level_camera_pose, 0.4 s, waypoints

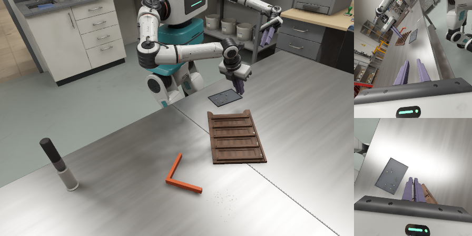R 243 615 908, 30 92 24, 70 -4 -71, 6. L 470 579 1331, -42 41 -81, -53 61 59, 27. Base. Camera 703, -5 64 77, 100 8 0
R561654477530592524570496429006 L618645583458541419447561559027 B500500500

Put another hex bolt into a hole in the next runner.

R564653459501600493574495433000
